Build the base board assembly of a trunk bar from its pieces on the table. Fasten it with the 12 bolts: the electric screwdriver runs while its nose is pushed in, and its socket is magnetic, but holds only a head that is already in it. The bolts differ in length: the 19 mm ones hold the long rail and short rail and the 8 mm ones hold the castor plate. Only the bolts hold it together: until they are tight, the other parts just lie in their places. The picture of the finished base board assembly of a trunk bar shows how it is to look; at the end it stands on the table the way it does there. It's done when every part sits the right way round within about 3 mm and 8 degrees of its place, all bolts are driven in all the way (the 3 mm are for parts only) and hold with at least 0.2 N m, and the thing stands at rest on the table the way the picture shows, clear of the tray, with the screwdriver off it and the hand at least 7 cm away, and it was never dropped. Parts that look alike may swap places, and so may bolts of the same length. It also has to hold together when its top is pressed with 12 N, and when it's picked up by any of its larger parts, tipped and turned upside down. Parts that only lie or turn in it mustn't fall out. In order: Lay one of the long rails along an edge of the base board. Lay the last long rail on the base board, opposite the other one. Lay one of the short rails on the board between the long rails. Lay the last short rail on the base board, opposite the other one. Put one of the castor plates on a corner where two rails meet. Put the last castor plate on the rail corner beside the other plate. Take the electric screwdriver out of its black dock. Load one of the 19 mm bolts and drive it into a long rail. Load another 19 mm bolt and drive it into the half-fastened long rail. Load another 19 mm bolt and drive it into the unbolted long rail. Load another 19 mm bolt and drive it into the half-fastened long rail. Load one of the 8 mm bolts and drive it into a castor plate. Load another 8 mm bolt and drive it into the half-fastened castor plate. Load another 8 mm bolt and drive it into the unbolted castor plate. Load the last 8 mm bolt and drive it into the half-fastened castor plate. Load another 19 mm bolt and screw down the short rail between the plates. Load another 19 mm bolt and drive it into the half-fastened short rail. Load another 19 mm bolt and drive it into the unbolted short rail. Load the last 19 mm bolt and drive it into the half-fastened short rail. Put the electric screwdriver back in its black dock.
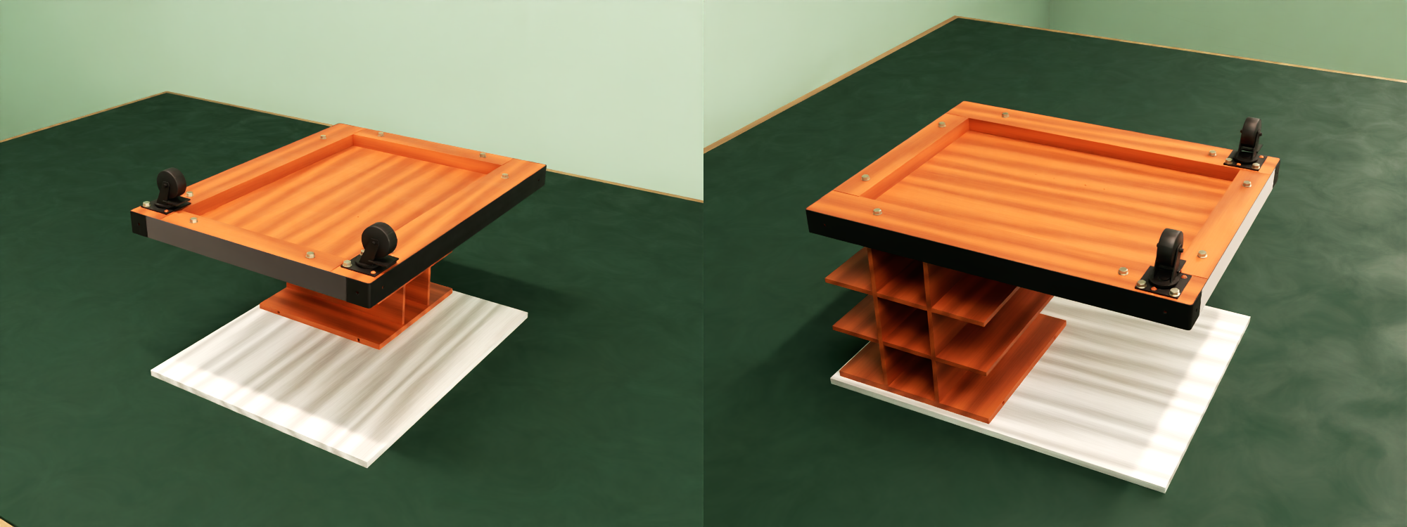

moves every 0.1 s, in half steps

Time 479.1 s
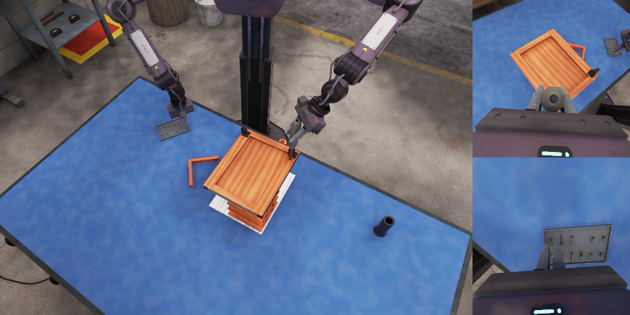C556 R420793499500600500409500458006e382663525 L530720419445582483470500595029e614642488

Le496530505
hold
R499508502 L501510504
R499516502
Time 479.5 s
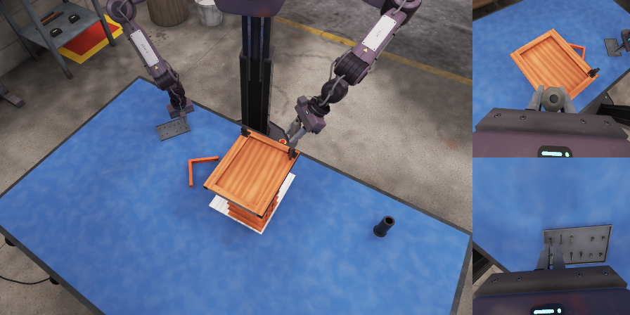C556 R420794498500600500409500458006e383663525 L530721420445582483470500595029e614646489

R499522502
R498524501
R498516501
R499506502
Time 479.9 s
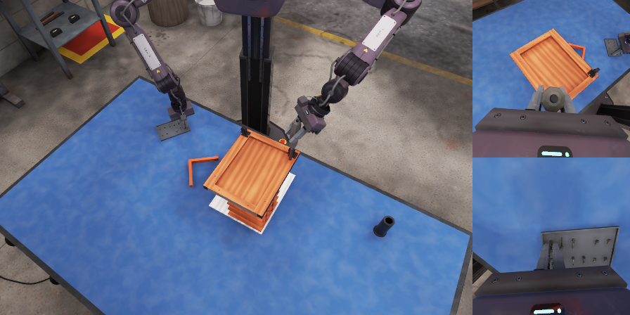C556 R420798499500600500409500458006e385666524 L530721419445582483470500595029e614646489

R501502502
R501502502
hold
hold
